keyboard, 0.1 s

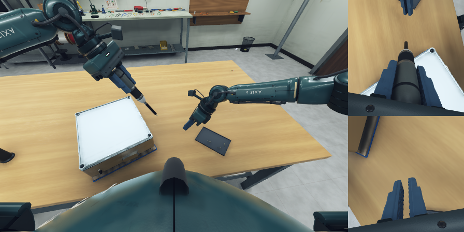R 58 463 354, -53 85 -7, 38 32 87, 10. L -150 244 358, 45 89 3, -24 15 -96, 29. Base. Head 0 48. Camera 535, 0 74 67, 100 0 0

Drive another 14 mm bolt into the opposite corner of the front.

R> d20 f5 s7 k6 e7 l4 L> d7 r12 s11 k3 q8 j4 x14
